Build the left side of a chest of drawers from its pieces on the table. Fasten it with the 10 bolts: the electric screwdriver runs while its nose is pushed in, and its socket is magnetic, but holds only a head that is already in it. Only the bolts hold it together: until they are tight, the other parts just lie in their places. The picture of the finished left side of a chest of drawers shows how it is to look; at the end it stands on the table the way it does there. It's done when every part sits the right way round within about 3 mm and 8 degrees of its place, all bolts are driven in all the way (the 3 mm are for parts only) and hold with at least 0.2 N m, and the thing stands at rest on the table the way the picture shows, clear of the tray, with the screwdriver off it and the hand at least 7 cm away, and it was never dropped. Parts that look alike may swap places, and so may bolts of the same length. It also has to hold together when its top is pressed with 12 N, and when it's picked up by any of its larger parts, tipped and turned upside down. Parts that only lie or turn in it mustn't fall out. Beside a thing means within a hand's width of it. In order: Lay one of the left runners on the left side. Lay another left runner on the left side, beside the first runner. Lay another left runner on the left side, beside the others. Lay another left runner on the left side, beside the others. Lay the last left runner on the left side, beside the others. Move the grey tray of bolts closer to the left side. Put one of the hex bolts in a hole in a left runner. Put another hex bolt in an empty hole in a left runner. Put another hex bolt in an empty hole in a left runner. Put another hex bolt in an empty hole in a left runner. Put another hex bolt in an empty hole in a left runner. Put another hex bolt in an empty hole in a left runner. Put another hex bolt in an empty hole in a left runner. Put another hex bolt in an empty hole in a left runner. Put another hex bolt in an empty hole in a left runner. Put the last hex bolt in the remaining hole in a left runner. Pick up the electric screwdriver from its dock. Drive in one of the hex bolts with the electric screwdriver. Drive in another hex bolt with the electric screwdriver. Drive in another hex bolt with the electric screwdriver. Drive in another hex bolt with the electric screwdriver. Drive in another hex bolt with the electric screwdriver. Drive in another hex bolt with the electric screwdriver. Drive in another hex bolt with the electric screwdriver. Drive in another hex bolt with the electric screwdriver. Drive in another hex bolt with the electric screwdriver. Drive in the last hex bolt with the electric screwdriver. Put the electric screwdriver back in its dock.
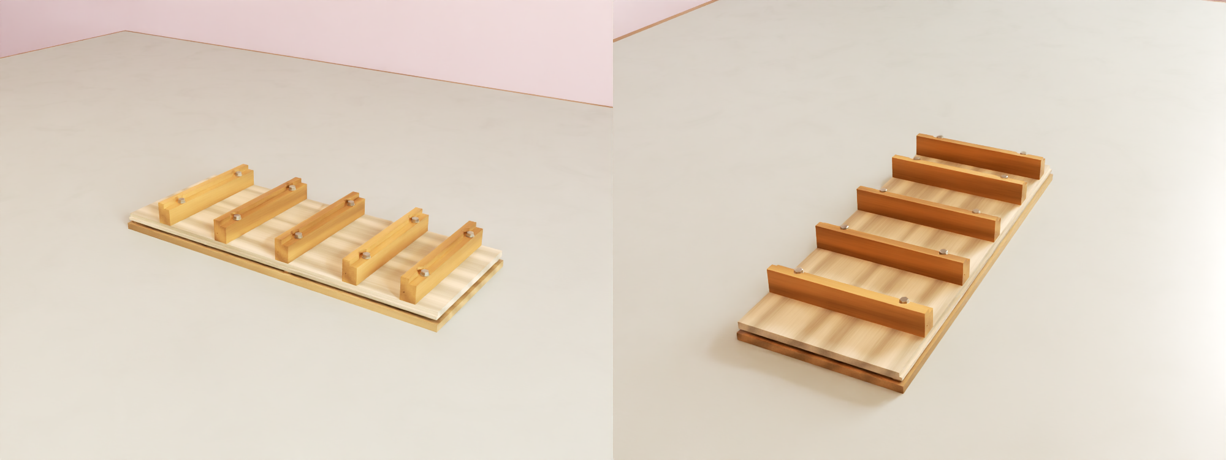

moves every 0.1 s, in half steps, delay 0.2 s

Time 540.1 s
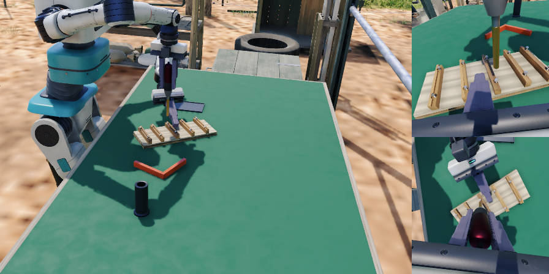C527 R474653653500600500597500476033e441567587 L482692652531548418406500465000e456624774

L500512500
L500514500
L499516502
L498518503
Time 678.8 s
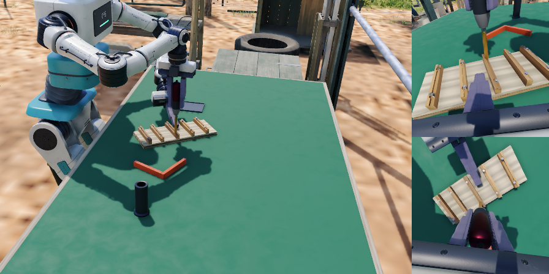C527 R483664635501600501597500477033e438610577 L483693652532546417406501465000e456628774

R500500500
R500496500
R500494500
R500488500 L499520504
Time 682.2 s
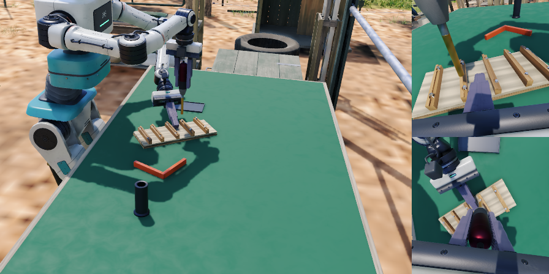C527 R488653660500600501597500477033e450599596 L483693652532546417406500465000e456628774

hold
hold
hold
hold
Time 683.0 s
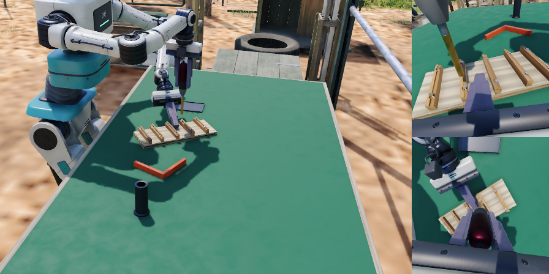C527 R488653660501600501597500477033e450599596 L483693652532546417406500465000e456628774

hold
hold
hold
hold
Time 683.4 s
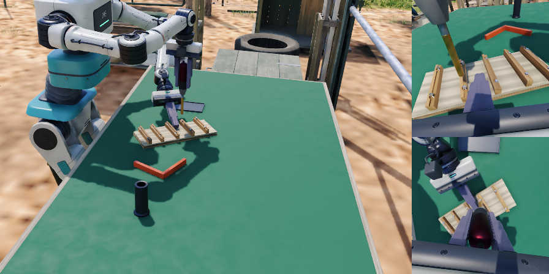C527 R488653660501600501597500477033e450599596 L483693652532546417406500465000e456628774

hold
hold
hold
hold
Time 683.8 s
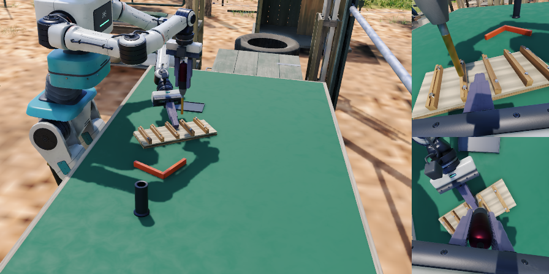C527 R488653660501600501597500477033e450599596 L483693652532546417406500465000e456628774

hold
hold
hold
hold
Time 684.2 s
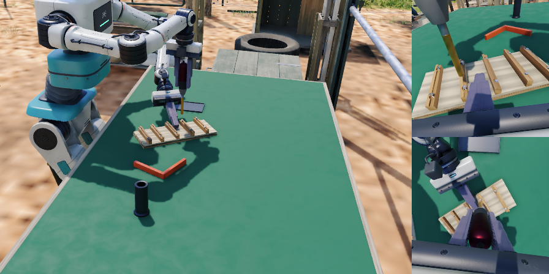C527 R488653660501600501597500477033e450599596 L483693652532546417406500465000e456628774

hold
hold
hold
hold
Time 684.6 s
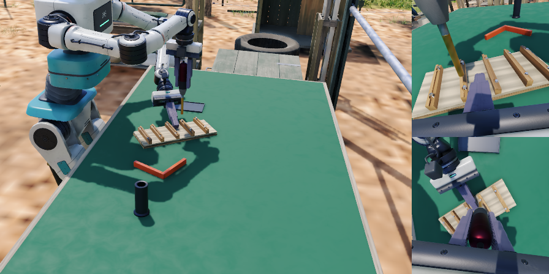C527 R488653660501600501597500477033e450599596 L483693652532546417406500465000e456628774

hold
hold
hold
hold
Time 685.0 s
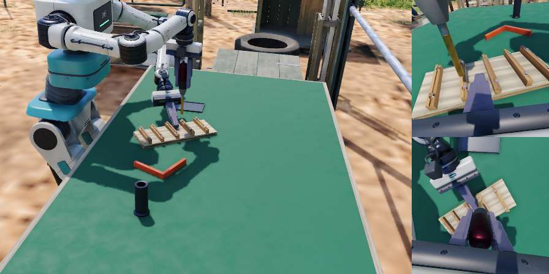C527 R488653660501600501597500477033e450599596 L483693652532546417406500465000e456628774

hold
hold
hold
hold
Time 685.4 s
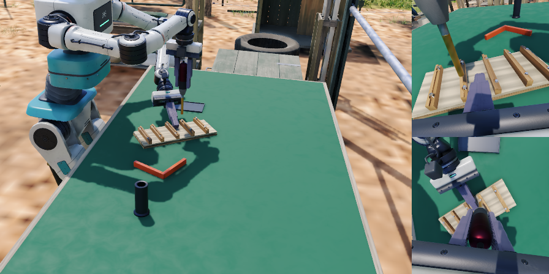C527 R488653660501600501597500477033e450599596 L483693652532546417406500465000e456628774

R502504501
R502510501
R503518502
R503526502
R503526502
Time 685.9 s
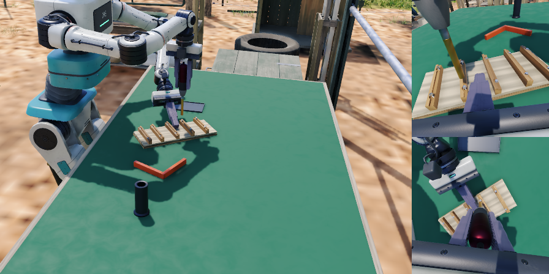C527 R488655660500600501597500477033e450599596 L483693652532546417406500465000e456628774

R501518503
R502510501
hold
hold
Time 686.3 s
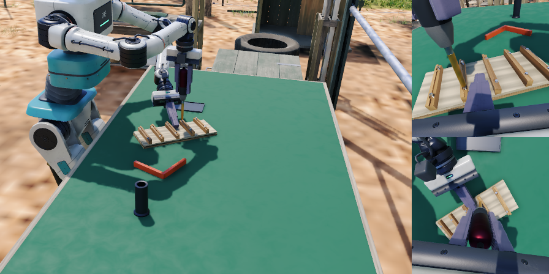C527 R488660661500600501597500477033e450602596 L483693652532546417406500465000e456628774

hold
hold
hold
R500500500
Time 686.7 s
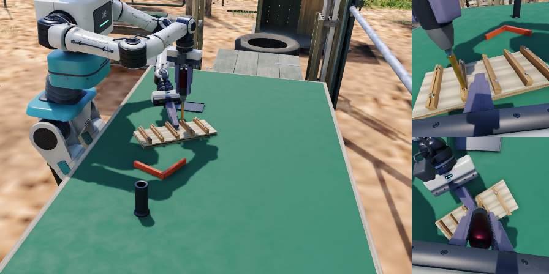C527 R488660661500600501597500477033e450602596 L483693652532546417406500465000e456628774

R500504500
R501506498
R501506498
hold
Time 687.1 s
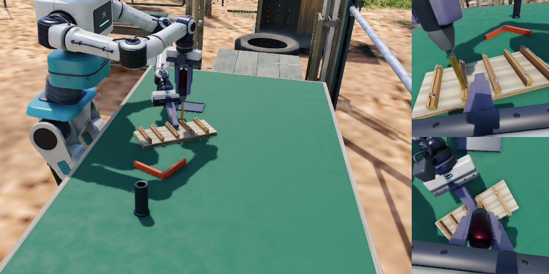C527 R488661661500600500597500477033e450602596 L483693652532546417406501465000e456628774

R503508499
hold
R500508500
R500508500
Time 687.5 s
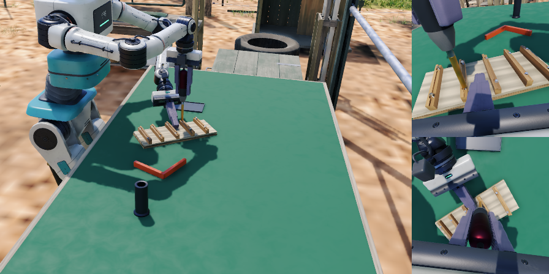C527 R488661661500600501597500477033e450602596 L483693652532546417406501465000e456628774

hold
R503510499
hold
R501508498
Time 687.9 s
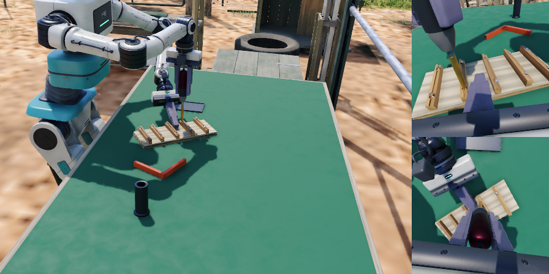C527 R488661661501600500597500477033e450603596 L483693652532546417406501465000e456628774

hold
R501508498
hold
hold
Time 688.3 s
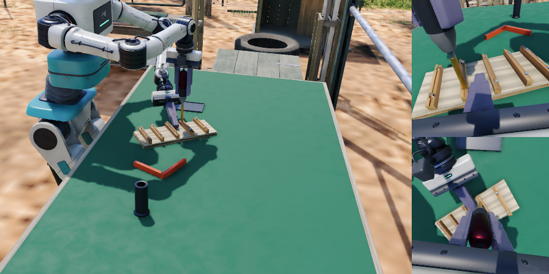C527 R488662660500600501597500477033e450603596 L483693652532546417406501465000e456628774

R501510498
hold
hold
hold
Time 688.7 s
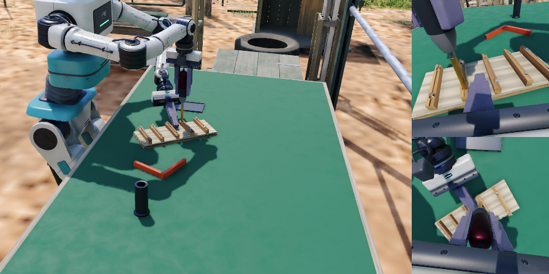C527 R488662660500600501597500477033e450603596 L483693652532546417406501465000e456628774

hold
hold
hold
R503510499
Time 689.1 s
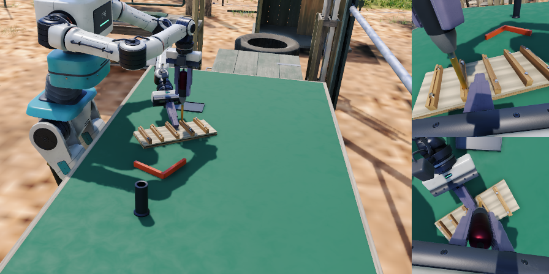C527 R488662660501600501597500477033e450603596 L483693652532546417406501465000e456628774

hold
hold
hold
hold
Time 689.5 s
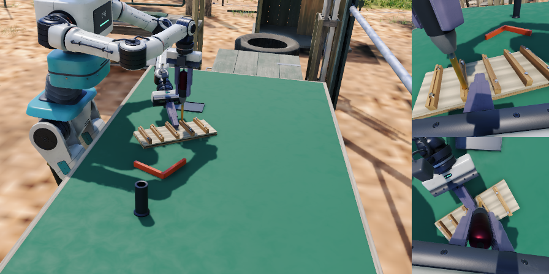C527 R488662660500600501597500477033e450603596 L483693652532546417406501465000e456628774

hold
hold
R501510498
hold
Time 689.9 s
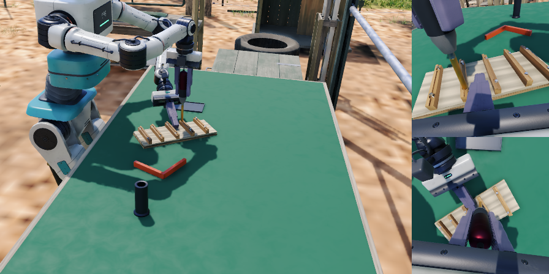C527 R488662660500600501597500477033e450603596 L483693652532546417406501465000e456628774

hold
hold
hold
hold
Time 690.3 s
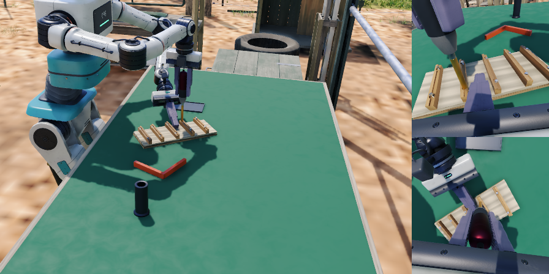C527 R488662660500600501597500477033e450603596 L483693652532546417406501465000e456628774

hold
hold
R502508501
hold
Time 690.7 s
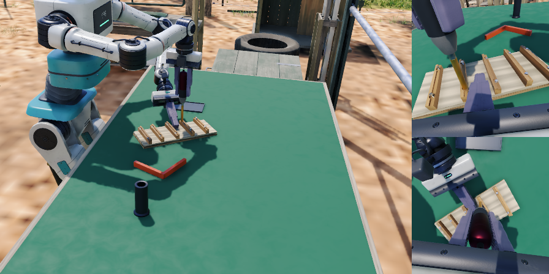C527 R488663660500600501597500477033e450603596 L483693652532546417406501465000e456628774

hold
R501510498
hold
hold
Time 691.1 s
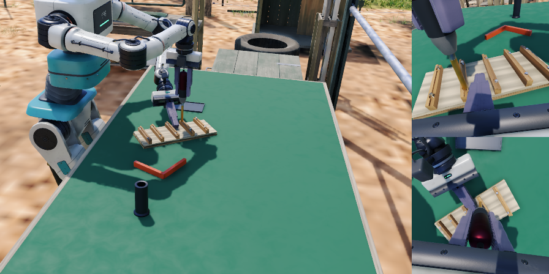C527 R488663661500600500597500477033e450603596 L483693652532546417406501465000e456628774

R501508498
hold
R501510498
R504510498
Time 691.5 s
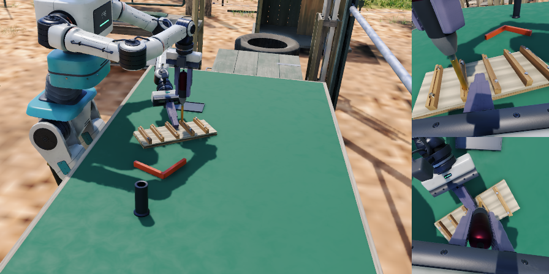C527 R488663660501600501597500477033e450603596 L483693652532546417406501465000e456628774

hold
hold
R503510499
hold
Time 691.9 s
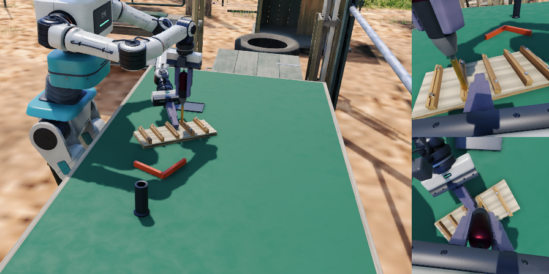C527 R488663660500600501597500477033e450603596 L483693652532546417406501465000e456628774

hold
R503510499
R502510501
hold
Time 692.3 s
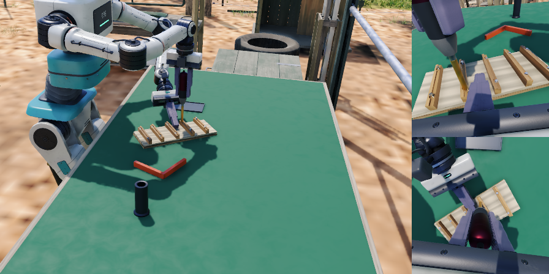C527 R488663660500600501597500477033e450604596 L483693652532546417406501465000e456628774

R502508501
hold
hold
R500510500
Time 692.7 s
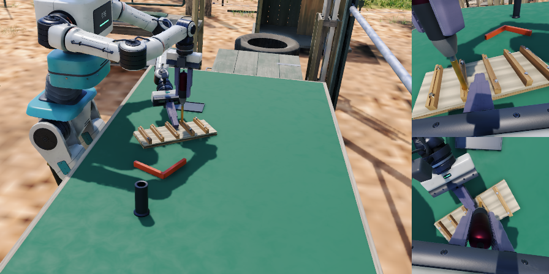C527 R488663661500600500597500477033e450604596 L483693652532546417406501465000e456628774

hold
hold
R503508499
R503510499
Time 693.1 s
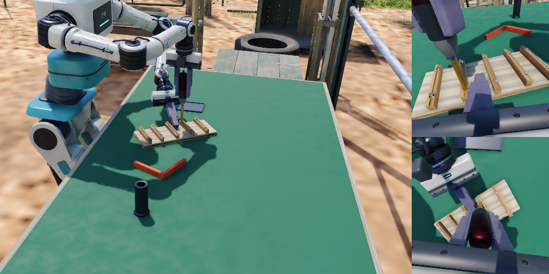C527 R488663661501600500597499477033e450604596 L483693652532546417406501465000e456628774

hold
hold
hold
hold
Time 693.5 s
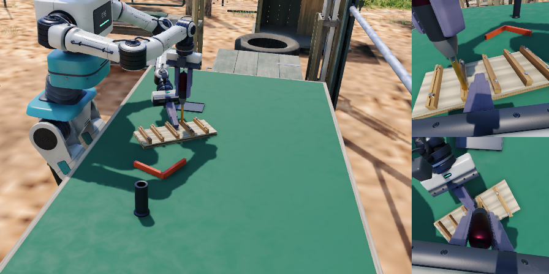C527 R488664661500600500597500477033e450604596 L483693652532546417406501465000e456628774

hold
hold
hold
hold
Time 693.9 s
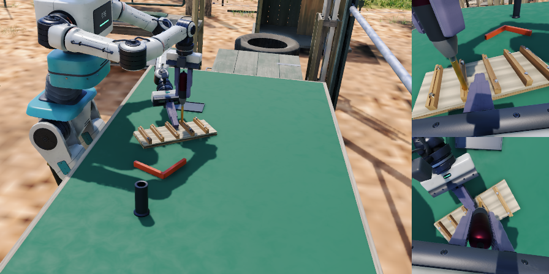C527 R488664661500600500597500477033e450604596 L483693652532546417406501465000e456628774

hold
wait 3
R503508499
R503504499
R502498501
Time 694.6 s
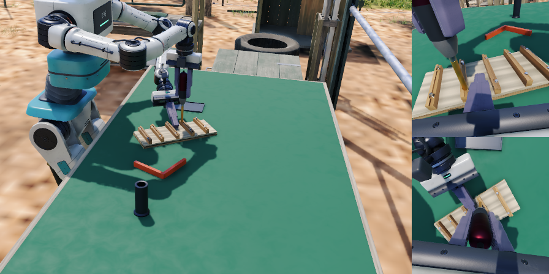C527 R488664661500600500597500477033e450604596 L483693652532546417406501465000e456628774

R502496501
R502492501
R503486499
R503480499
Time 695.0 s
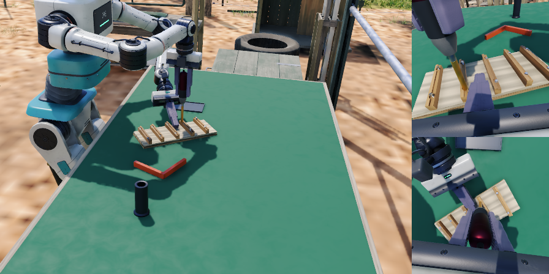C527 R488663661500600500597500477033e450603596 L483693652531546417406500465000e456628774

R503480499
R503482499
R504486501
R514486504
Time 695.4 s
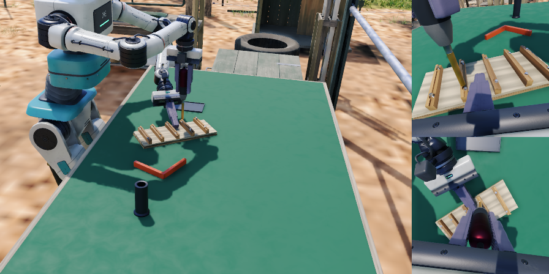C527 R488659661501600501597500477033e450602596 L483693652531546417406500465000e456628774

R530486513
R541488518
R543488522
R540488520
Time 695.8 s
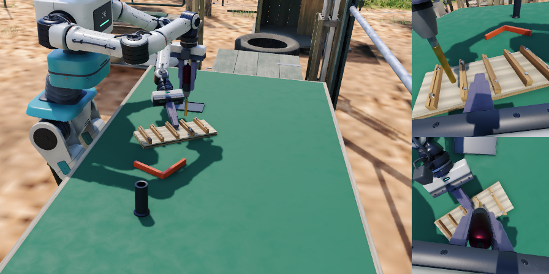C527 R493656663500600501597500477033e451600599 L483693652531546417406500465000e456628774

R533490515
R525494509
R516496506
R509498504
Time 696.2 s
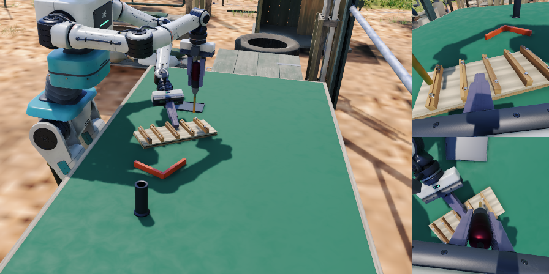C527 R500654666500600500597500477033e453597608 L483693652531546417406500465000e456628774

hold
R503498499
hold
hold
hold
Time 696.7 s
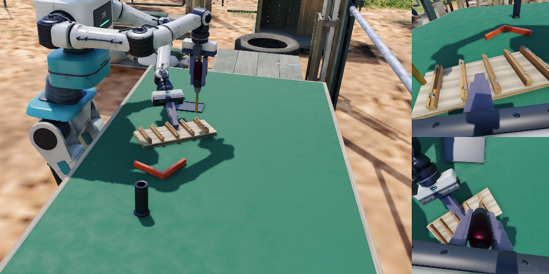C527 R502653667501600500597500477033e454597610 L483693652531546417406500465000e456628774

R500500500
hold
hold
hold
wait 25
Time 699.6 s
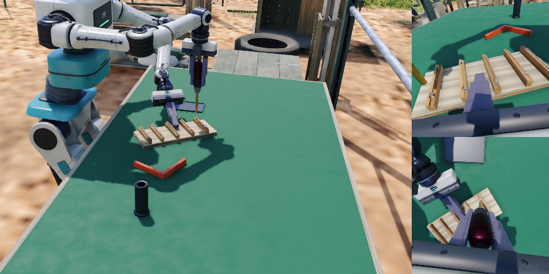C527 R502654667501600500597500477033e454597610 L483693652531546417406500465000e456628774

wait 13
R503502499
R502510501
R501518503
R502526504
R503526502
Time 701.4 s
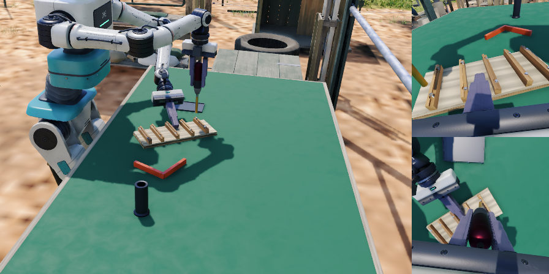C527 R502655667500600501597500477033e454597610 L483693652531546417406500465000e456628774

R503520502
R503510502
hold
hold
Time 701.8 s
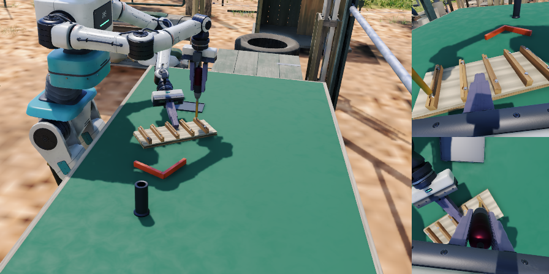C527 R502660668500600500597500477033e454600611 L483693652531546417406500465000e456628774

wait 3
R501500498
R501504498
R500506500
R500508500
R501510498
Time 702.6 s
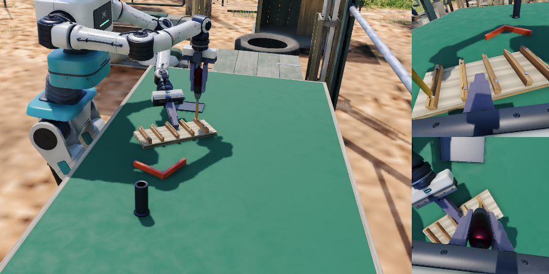C527 R502660668501600501597499477033e454600611 L483693652531546417406500465000e456628774

hold
R499510497
hold
hold
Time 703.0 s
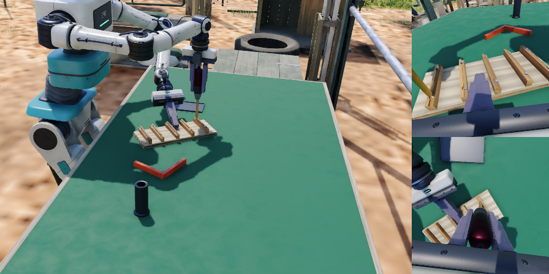C527 R502661668501600501597499477033e454600610 L483693652532546417406501465000e456628774

R501510498
R499512497
R497510498
R495510497
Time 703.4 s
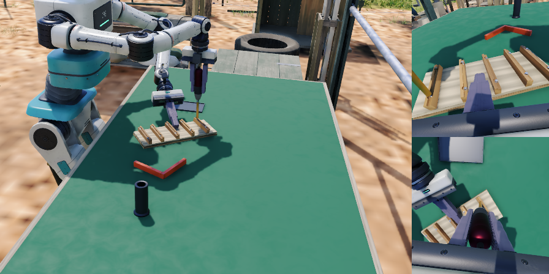C527 R503661668502600501597498477033e454601610 L483693652532546417406501465000e456628774

R495510497
hold
R495512497
hold
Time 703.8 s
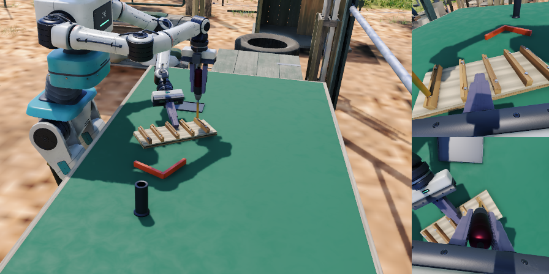C527 R503661668503600501597498477033e454601610 L483693652532546417406501465000e456628774

hold
hold
R495512497
hold
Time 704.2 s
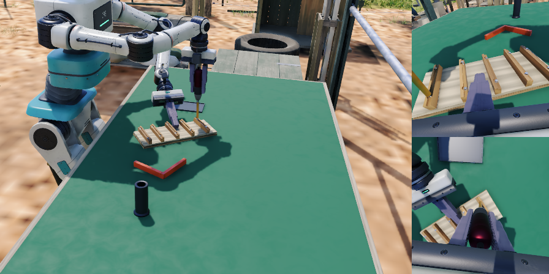C527 R503662668503600501597497477033e454601609 L483693652532546417406501465000e456628774

hold
hold
R495512497
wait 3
R495514497
hold
R495512497
hold
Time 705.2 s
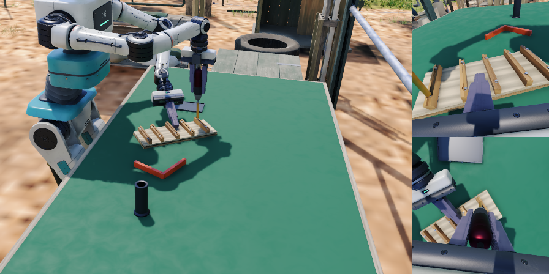C527 R503662668503600501597497477033e454601609 L483693652532546417406501465000e456628774

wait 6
Re501488503
hold
hold
L499522504
